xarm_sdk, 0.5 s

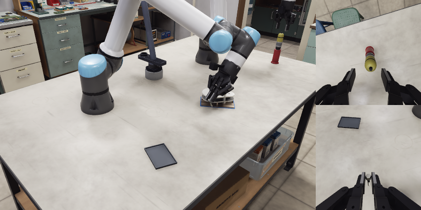R 486 -147 114, -15 -58 -80, -96 28 -2, 13. L 379 708 229, -1 0 -100, 96 -26 -1, 56. Camera 1018 -997 628, -61 62 -50, 71 70 0
right.set_servo_cartesian([485.5, -147.5, 114.1, -178.7, -36.6, -106.9])
right.set_gripper_position(132)
left.set_servo_cartesian([379.1, 708.3, 228.9, -179.6, 0.0, 74.8])
left.set_gripper_position(558)

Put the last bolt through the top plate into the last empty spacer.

right.set_servo_cartesian([477.8, -41.8, 129.9, -178.1, -55.6, -108.8])
right.set_gripper_position(0)
left.set_servo_cartesian([379.4, 708.2, 228.7, -179.7, 0.0, 74.8])
